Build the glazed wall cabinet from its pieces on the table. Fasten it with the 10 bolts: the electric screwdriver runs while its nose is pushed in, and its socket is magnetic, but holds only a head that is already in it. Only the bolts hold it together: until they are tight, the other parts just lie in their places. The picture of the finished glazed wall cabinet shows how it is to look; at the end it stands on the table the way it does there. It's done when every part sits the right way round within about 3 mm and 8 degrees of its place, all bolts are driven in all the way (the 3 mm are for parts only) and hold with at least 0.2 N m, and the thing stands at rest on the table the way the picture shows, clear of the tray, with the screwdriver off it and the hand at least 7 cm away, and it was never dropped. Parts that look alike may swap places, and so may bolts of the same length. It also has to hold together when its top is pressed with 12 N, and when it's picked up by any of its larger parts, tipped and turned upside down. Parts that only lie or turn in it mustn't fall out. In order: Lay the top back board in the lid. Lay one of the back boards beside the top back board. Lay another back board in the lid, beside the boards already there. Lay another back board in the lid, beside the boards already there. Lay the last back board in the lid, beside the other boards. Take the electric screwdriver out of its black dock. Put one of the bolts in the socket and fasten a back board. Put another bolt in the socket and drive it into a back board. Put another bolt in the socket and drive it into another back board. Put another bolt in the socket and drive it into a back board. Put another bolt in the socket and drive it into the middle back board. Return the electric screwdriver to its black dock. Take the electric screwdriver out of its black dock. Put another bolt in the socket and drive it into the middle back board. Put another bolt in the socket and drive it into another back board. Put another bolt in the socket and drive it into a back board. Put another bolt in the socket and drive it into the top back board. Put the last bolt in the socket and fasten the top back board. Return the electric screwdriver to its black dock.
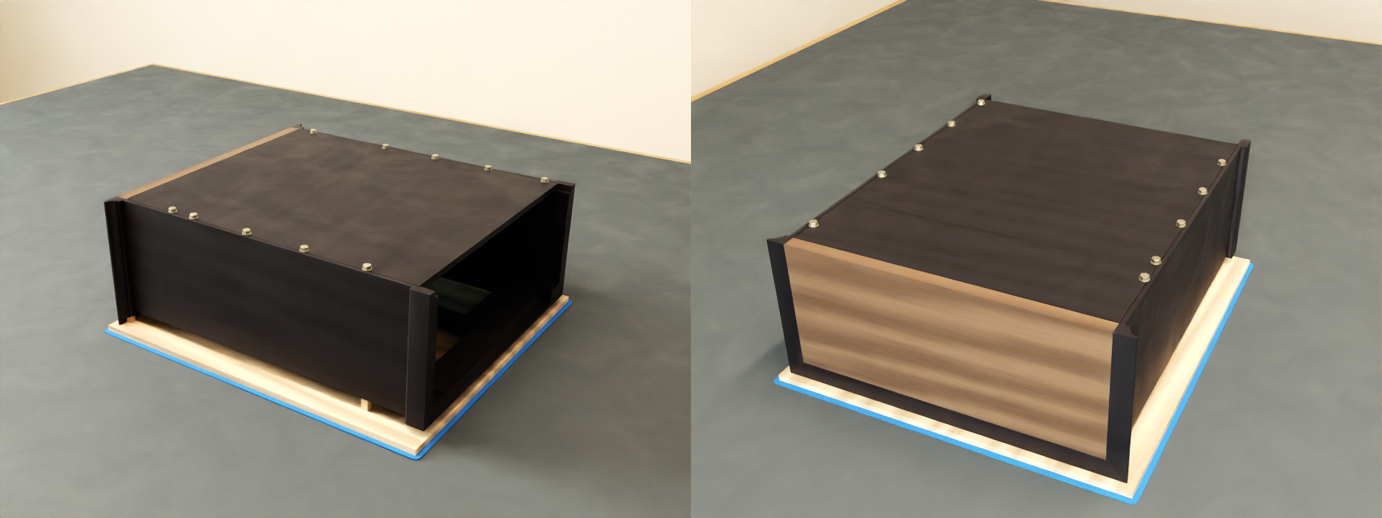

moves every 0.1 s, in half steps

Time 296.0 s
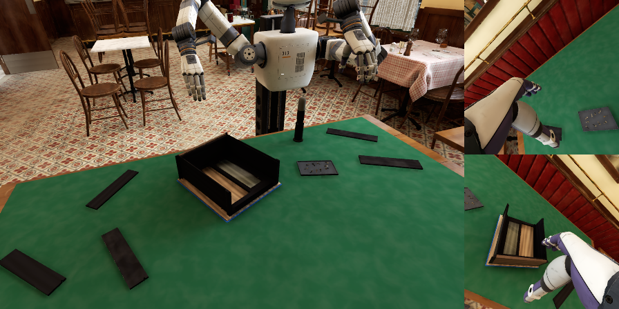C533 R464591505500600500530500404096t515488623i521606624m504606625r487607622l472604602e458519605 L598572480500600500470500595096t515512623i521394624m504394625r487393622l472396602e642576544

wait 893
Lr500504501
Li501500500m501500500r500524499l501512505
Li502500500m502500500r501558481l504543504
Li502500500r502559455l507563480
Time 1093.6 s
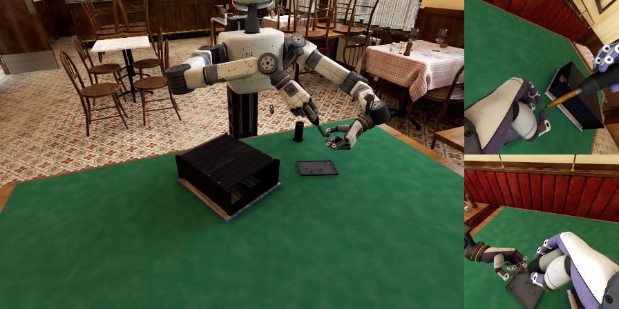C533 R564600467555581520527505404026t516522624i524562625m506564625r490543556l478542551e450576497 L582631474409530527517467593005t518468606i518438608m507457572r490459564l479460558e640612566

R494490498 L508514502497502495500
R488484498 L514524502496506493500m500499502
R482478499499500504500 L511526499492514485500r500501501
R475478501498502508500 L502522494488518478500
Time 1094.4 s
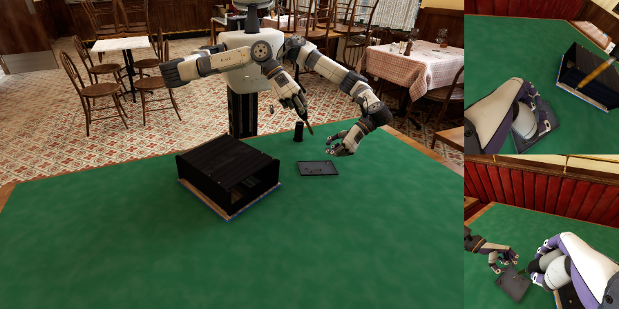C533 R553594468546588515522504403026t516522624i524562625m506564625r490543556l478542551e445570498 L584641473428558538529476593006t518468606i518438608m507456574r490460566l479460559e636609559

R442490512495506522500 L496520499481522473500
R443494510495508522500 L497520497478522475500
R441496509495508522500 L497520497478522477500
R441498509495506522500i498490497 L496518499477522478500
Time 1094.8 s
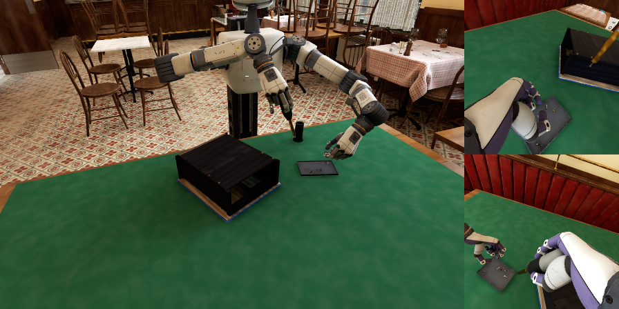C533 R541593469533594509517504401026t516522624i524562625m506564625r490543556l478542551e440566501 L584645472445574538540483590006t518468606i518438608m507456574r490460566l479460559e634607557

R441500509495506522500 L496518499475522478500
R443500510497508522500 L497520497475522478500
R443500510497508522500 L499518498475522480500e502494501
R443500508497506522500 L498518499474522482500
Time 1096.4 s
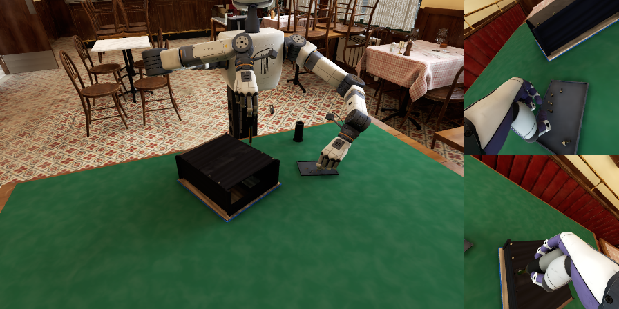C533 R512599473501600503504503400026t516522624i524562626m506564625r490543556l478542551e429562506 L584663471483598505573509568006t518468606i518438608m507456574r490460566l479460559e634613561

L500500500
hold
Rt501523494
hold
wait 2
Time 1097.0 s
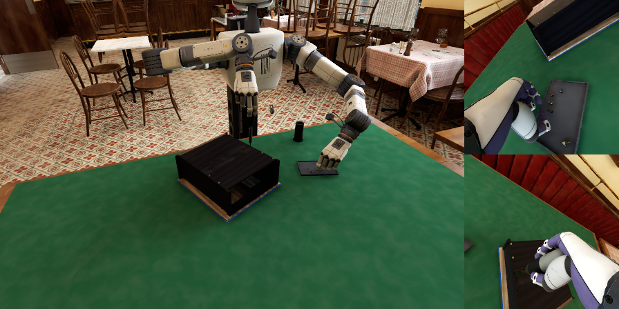C533 R512599473501600503504503400026t516522624i524562626m506564625r490543556l478542551e429562506 L584663471483598505573509568006t518468606i518438608m507456574r490460566l479460559e634613561

hold
hold
hold
hold
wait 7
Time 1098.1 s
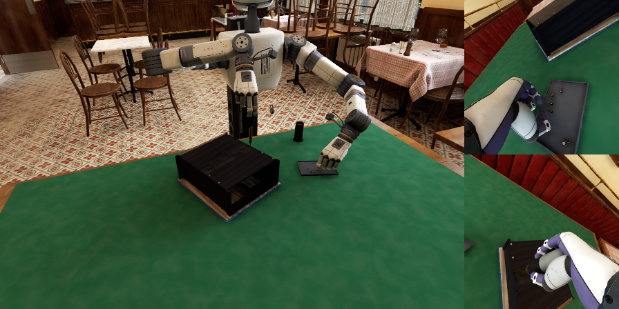C533 R512599473501600503504503400026t516522624i524562626m506564625r490543556l478542551e429562506 L584663471483598505573509568006t518468606i518438608m507456574r490460566l479460559e634613561

hold
hold
hold
hold
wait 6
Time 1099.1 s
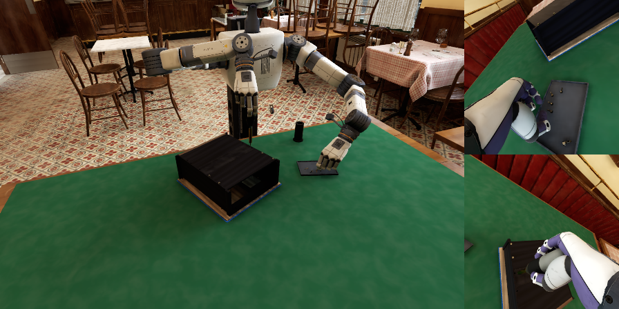C533 R512599473501600503504503400026t516522624i524562626m506564625r490543556l478542551e429562506 L584663471483598505573509568006t518468606i518438608m507456574r490460566l479460559e634613561

hold
hold
hold
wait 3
R502500501
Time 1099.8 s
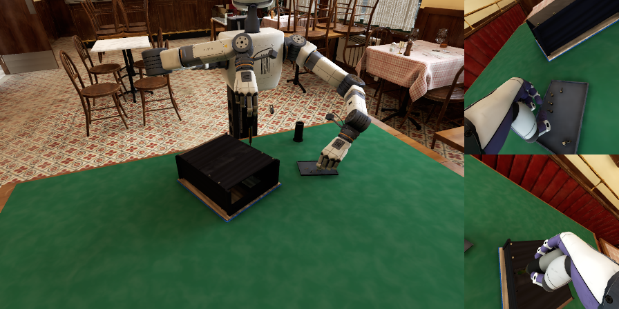C533 R512599473501600503504503400026t516522624i524562626m506564625r490543556l478542551e429562506 L584663471483598505573509568006t518468606i518438608m507456574r490460566l479460559e634613561

R506504502
R510506503
R510506503
R506506502
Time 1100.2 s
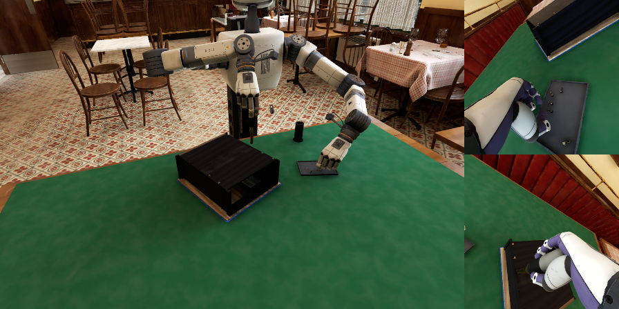C533 R514600473501600503504503400026t516522624i524562626m506564625r490543556l478542551e430563506 L584663471483598505573509568006t518468606i518438608m507456574r490460566l479460559e634613561

R502508501t500523493
R499506502
R499504502
R502502501
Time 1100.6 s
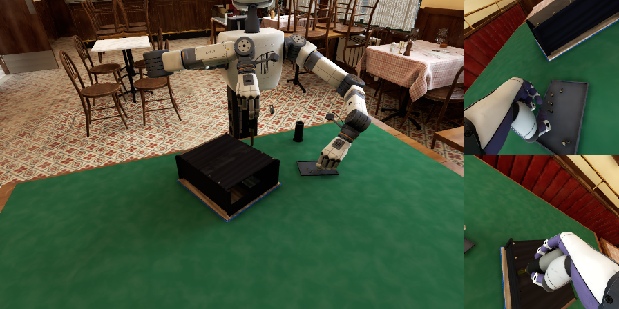C533 R514602473501600503504503400026t515522624i524562625m506564625r490543556l478542551e430564506 L584663471483598505573509568006t518468606i518438608m507456574r490460566l479460559e634613561

R502502501
R502504501t501523494
R500504500
R500506500
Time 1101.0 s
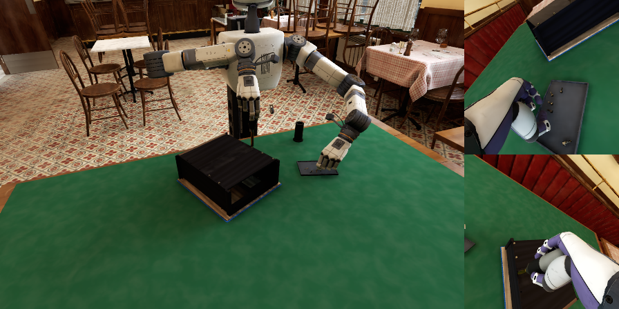C533 R514603473501600503504503400026t515522624i524562625m506564625r490543556l478542551e430564505 L584663471483598505573509568006t518468606i518438608m507456574r490460566l479460559e634613561

R500506500
R500506500
R500498500
hold
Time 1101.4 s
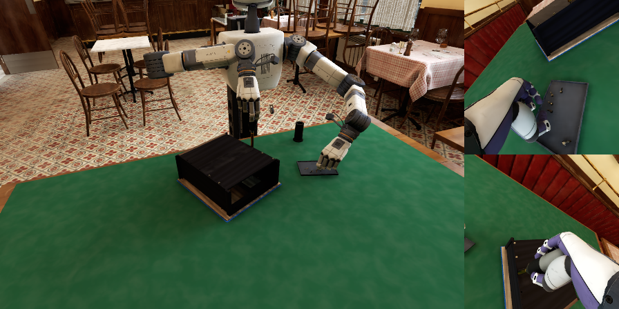C533 R514604473501600503504503400026t515522624i524562625m506564625r490543556l478542551e430565505 L584663471483598505573509568006t518468606i518438608m507456574r490460566l479460559e634613561

hold
hold
Rt502524493
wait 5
R500500500t503529491i497487496m499485494
R500504500t503530490i497487495m499485493
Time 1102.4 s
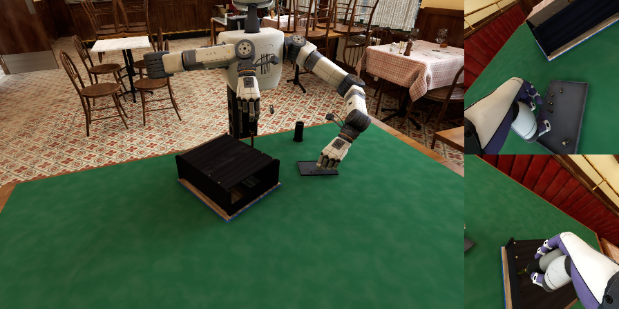C533 R514604473501600503504503400026t515522624i524561626m506564625r490543556l478542551e430565505 L584663471483598505573509568006t518468606i518438608m507456574r490460566l479460559e634613561

R499508502
R499508502i498486495
R500508500
R500508500
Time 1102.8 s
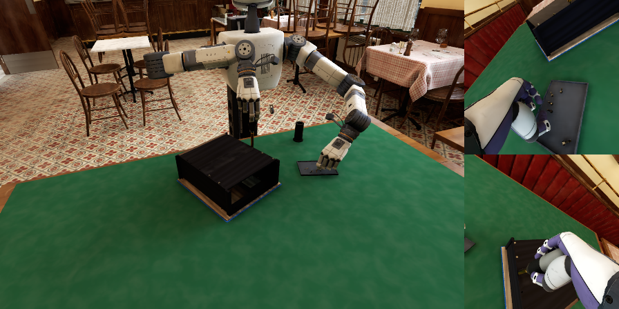C533 R514605473501600503504503400025t515523624i524561625m506564625r490543556l478542551e430565505 L584663471483598505573509568006t518468606i518438608m507456574r490460566l479460559e634613561

R500510500
Ri497487495
R498508499500502500500
R498508499
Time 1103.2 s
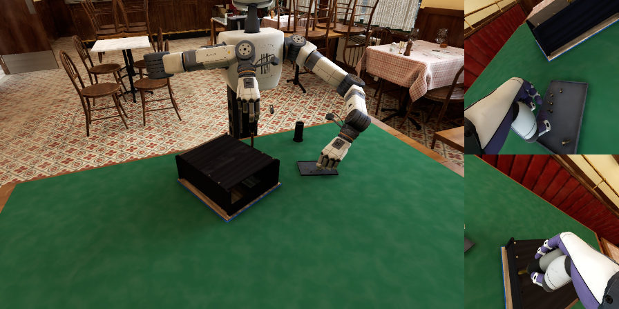C533 R514605473501600502503502400025t515523624i524561625m506564625r490543556l478542551e430565505 L584663471483598505573509568006t518468606i518438608m507456574r490460566l479460559e634613561

R500510500
Rt502530490
hold
R499510498
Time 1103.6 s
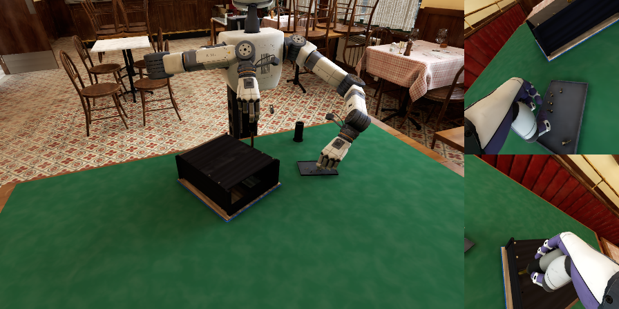C533 R515605473501600502503502400025t515523624i524561625m506564625r490543556l478542551e430565505 L584663471483598505573509568006t518468606i518438608m507456574r490460566l479460559e634613561

hold
hold
R500508500
R500510500
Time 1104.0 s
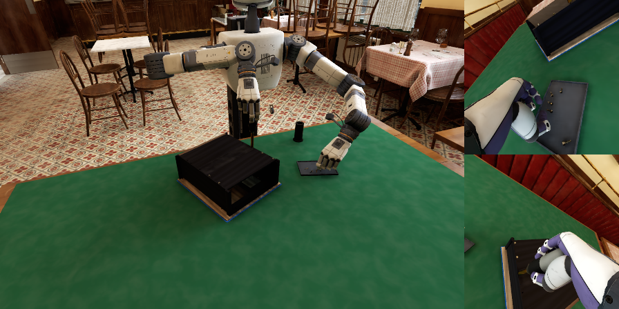C533 R515605473501600503503503400025t515522624i524561625m506564625r490543556l478542551e430565505 L584663471483598505573509568006t518468606i518438608m507456574r490460566l479460559e634613561

R500510500499502502500
hold
hold
R498510501
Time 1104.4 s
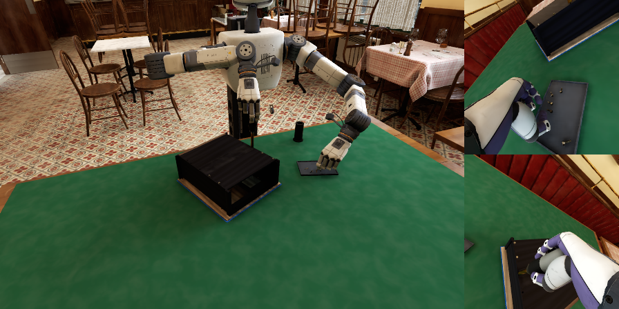C533 R515605473501600502502502400025t515522624i524561625m506564625r490543556l478542551e430565505 L584663471483598505573509568006t518468606i518438608m507456574r490460566l479460559e634613561

hold
R496510499
R499510498502502501500
R499510498
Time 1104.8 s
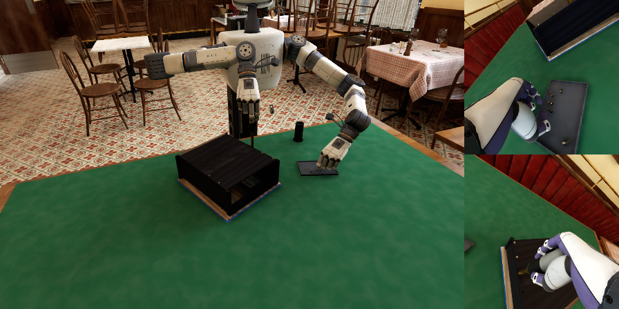C533 R514606473501600503502502400026t515523624i524561625m506564625r490543556l478542551e430565505 L584663471483598505573509568006t518468606i518438608m507456574r490460566l479460559e634613561

hold
hold
R498510499
hold
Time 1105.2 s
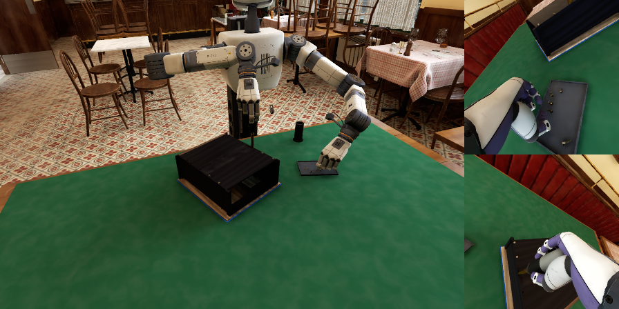C533 R514606473501600503501503400026t515523624i524561625m506564625r490543556l478542551e430565505 L584663471483598505573509568006t518468606i518438608m507456574r490460566l479460559e634613561

R500510500
hold
R500512500t502530490
R498510499500502500500
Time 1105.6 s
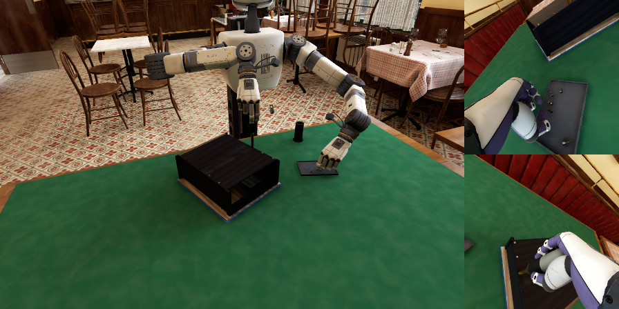C533 R515606473501600503501503400025t515523624i524561625m506564625r490543556l478542551e430566505 L584663471483598505573509568006t518468606i518438608m507456574r490460566l479460559e634613561

R498510499
R498510499
hold
hold
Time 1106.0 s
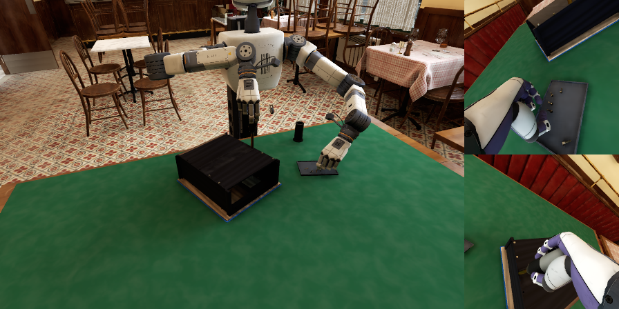C533 R514606473502600502501502400025t515523624i524561625m506564625r490543556l478542551e430566505 L584663471483598505573509568006t518468606i518438608m507456574r490460566l479460559e634613561

hold
R498512499i498488496
R501498498500500500500t513530490m499484493
Rt515530490
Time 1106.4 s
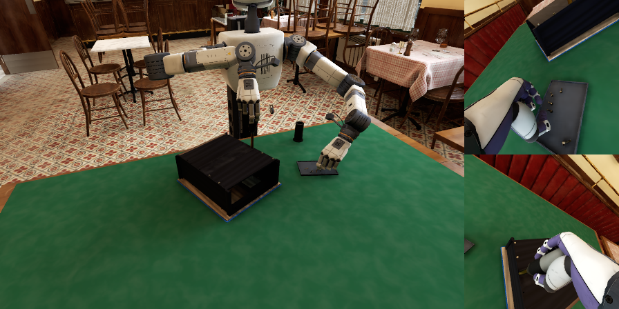C533 R515605473502600502502502400025t510523623i524561625m506564625r490543556l478542551e430566505 L584663471483598505573509568006t518468606i518438608m507456574r490460566l479460559e634613561

Rt511530490
Ri497486495m500485494
R500504500m500486494
hold
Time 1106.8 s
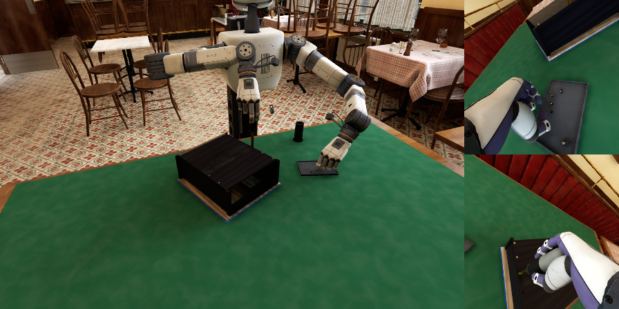C533 R515606473502600502501502400026t513522624i524562626m506563625r490543556l478542551e430565505 L584663471483598505573509568006t518468606i518438608m507456574r490460566l479460559e634613561

hold
hold
Rt507531490
hold
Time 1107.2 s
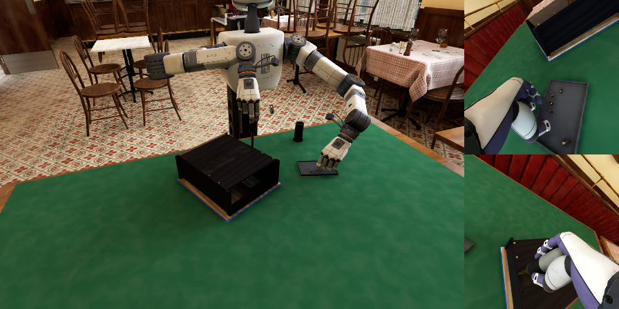C533 R514606473502600502501502400026t514522624i524562626m506563625r490543556l478542551e430565505 L584663471483598505573509568006t518468606i518438608m507456574r490460566l479460559e634613561

Rt508531490
hold
hold
hold
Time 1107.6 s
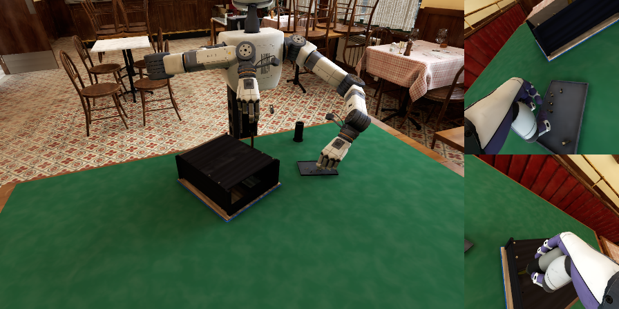C533 R514606473501600502501502400026t515522624i524562626m506563625r490543556l478542551e430565505 L584663471483598505573509568006t518468606i518438608m507456574r490460566l479460559e634613561

hold
Ri497485494
hold
R502502501t506529491i497486495m500487495
R502498501t506527492i498486495m500488495
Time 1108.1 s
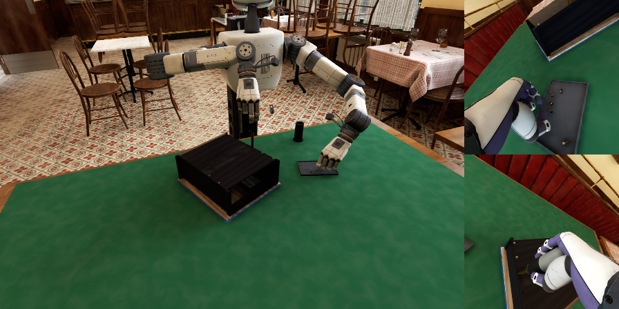C533 R514605473501600502501502400026t515522624i523562625m506563625r490543556l478542551e430565505 L584663471483598505573509568006t518468606i518438608m507456574r490460566l479460559e634613561

R502494501
R502490501t506526493i498487496m500489495
R502486501t505525493
R502478501
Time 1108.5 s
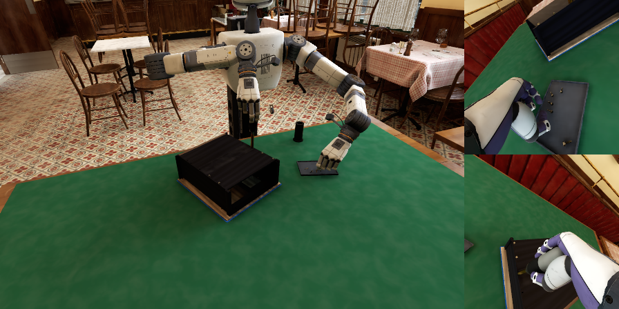C533 R515605473501600503501503400026t516523624i524563626m506564625r490543556l478542551e431565505 L584663470483598505573509568006t518468606i518438608m507456574r490460566l479460559e634613561

R502470501t504524493
R499472502
R498480499t502524493
hold
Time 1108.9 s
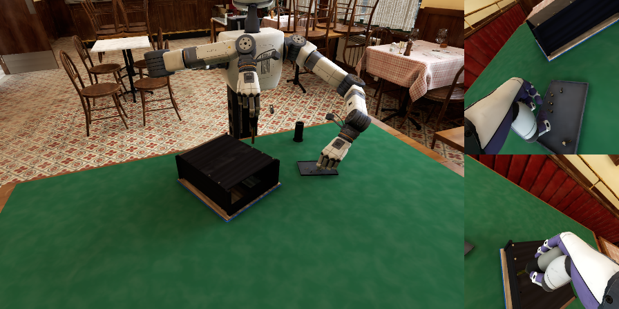C533 R515600473502600502501502400026t518522624i524563626m506563625r490543556l478542551e431563505 L584663471483598505573509568006t518468606i518438608m507456574r490460566l479460559e634613561

hold
Rt501523493
hold
hold
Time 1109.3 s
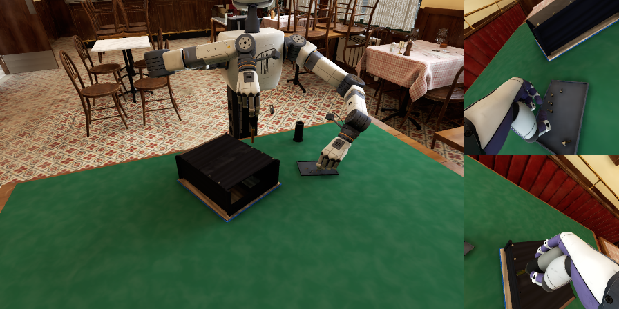C533 R515600473502600502501502400026t517522624i524563626m506563625r490543556l478542551e431563505 L584663471483598505573509568006t518468606i518438608m507456574r490460566l479460559e634613561

hold
Rt501523493
hold
hold
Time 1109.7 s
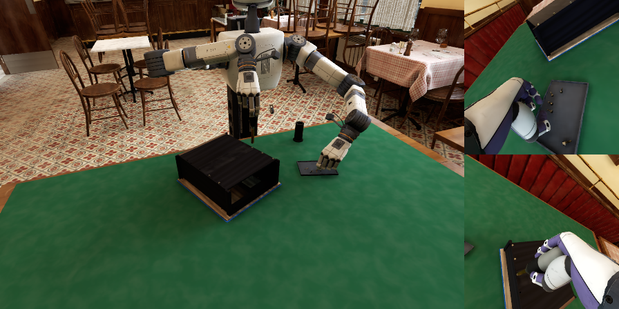C533 R515600473502600502501502400026t517522624i524563626m506563625r490543556l478542551e431563505 L584663471483598505573509568006t518468606i518438608m507456574r490460566l479460559e634613561

hold
hold
Rt501523493
hold
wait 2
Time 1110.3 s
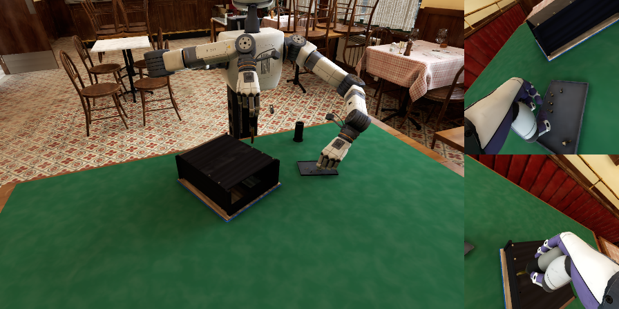C533 R515600473502600502501502400026t516522624i524563626m506563625r490543556l478542551e431563505 L584663471483598505573509568006t518468606i518438608m507456574r490460566l479460559e634613561

hold
Rt501523493
Rm499490495
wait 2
Rt501523494
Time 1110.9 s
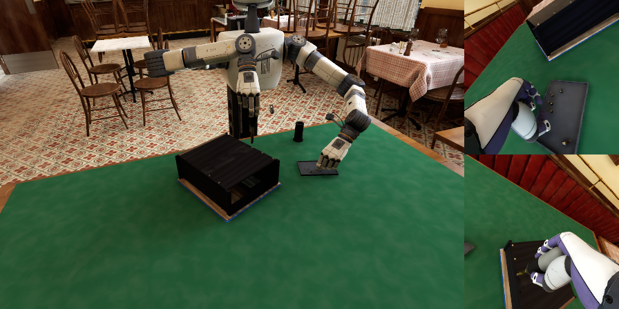C533 R515600473502600502501502400026t516522624i524563626m505563625r490543556l478542551e431563505 L584663471483598505573509568006t518468606i518438608m507456574r490460566l479460559e634613561

hold
hold
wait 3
R505496506500498500500 L501498502
R518490518500488500500 L510488507498496501500
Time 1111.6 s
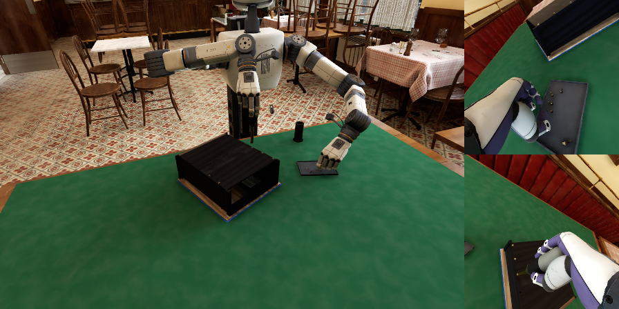C533 R515600473502600502501502400026t515522624i524563626m505563625r490543556l478542551e431563505 L584663471483598505573509568006t518468606i518438608m507456574r490460566l479460559e634613561

R531486535500476500500 L521478515495490503500
R543484544500468500500 L532468520493486502500
R547488550500464500500m501490496e514490494 L537462524493484504500
R549494551500462500500 L542454527491480503500
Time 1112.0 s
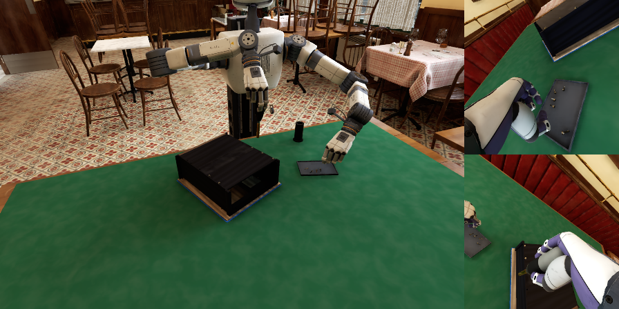C533 R522598481501600503521503402026t515522624i524563626m505563625r490543556l478542551e434562504 L589657474481598499566513574006t518468606i518438608m507456574r490460566l479460559e641611568

R551500551501460498500 L547450531491478503500
R553502554501460498500 L548446534489478503500
R552502556501462498500 L548444534488478505500
R550504555500462500500 L548444534488478505500
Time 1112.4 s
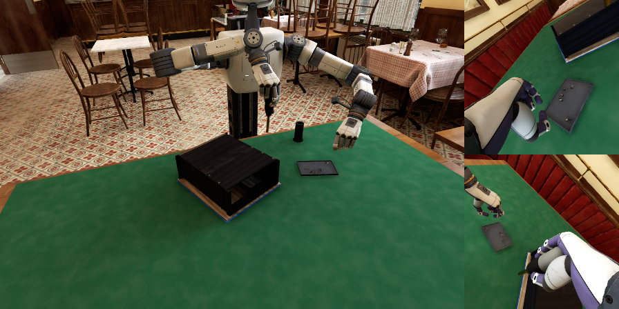C533 R533598492501600503547502412026t515522624i524563626m506564625r490543556l478542551e438562502 L599646480480597489554521582006t518468606i518438608m507456574r490460566l479460559e650607581

R551504553500462500500e528498490 L551444532489476503500
R551504553501462498500 L551444532489476503500
R549502553501462498500 L551446532489478503500
R551504553501462498500 L551446532489478501500
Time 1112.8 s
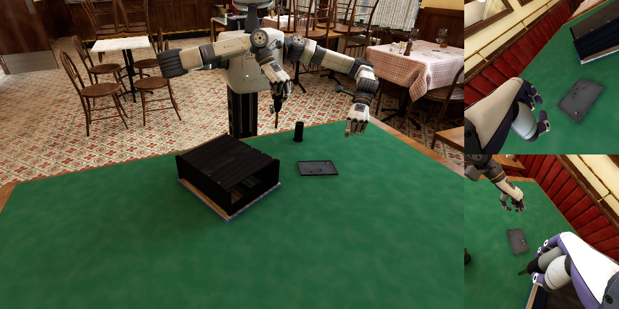C533 R543599503501600503568502427026t515522624i524563626m506564625r490543556l478542551e445563500 L609635486481595477540529587006t518468606i518438608m507456574r490460566l479460559e656602594

R549506553501462498500 L550448534489476501500e522460563
R551508553501462498500 L551448532489476501500
R551510551500462500500e543506488 L551446532487478500500
R549510551500462500500 L551446532488478498500
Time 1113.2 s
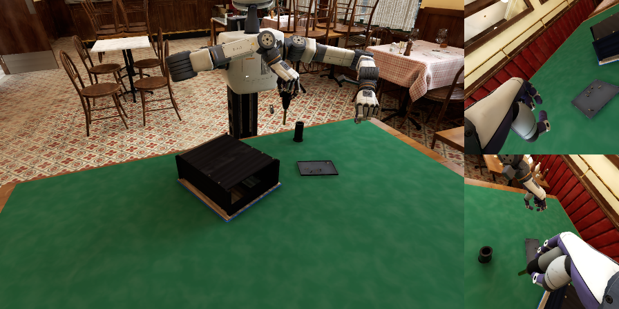C533 R553601513500600504585502448026t515522624i524563626m506564625r490543556l478542551e453564497 L619624492485593467525536590006t518468606i518438608m507456574r490460566l479460559e660594607

R549510551501462498500 L551448532488478498500
R549508553502462499500 L549448532488476498500
R549506553502462499500 L547448531488476498500
R551506553500462500500 L546450529490478497500
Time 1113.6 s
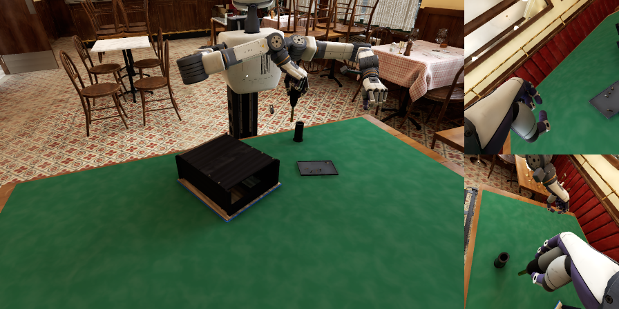C533 R563603524500600504596502472026t515522624i524563626m506564625r490543556l478542551e463567496 L629614498492590457511543590006t518468606i518438608m507456574r490460566l479460559e661587619

R551508553501462498500e555508498 L542452525490480497500
R549508551501462498500 L537458524490482497500
R542512546501464498500 L531466522492484498500
R527520533500476500500 L524474516494488498500
